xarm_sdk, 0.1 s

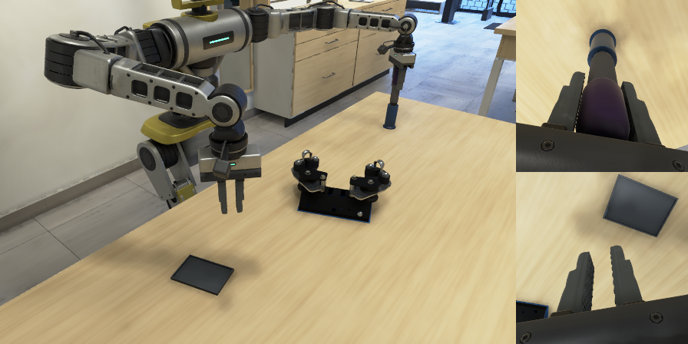R 468 -339 180, 0 0 -100, -65 -76 0, 18. L 401 608 167, 1 0 -100, -71 70 -1, 35. Base. Camera 919 -796 638, -55 66 -51, 77 64 0
right.set_servo_cartesian([468.3, -339.4, 180.2, -179.8, -0.1, -40.9])
right.set_gripper_position(142)
left.set_servo_cartesian([401.4, 607.7, 167.1, -179.5, 0.6, -134.6])
left.set_gripper_position(267)
base.move(0.0, 0.0, 0.0)

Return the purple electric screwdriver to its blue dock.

right.set_servo_cartesian([468.1, -339.6, 180.3, -179.8, -0.1, -40.9])
left.set_servo_cartesian([399.3, 607.2, 167.1, -179.6, 0.1, -134.6])
left.set_gripper_position(483)
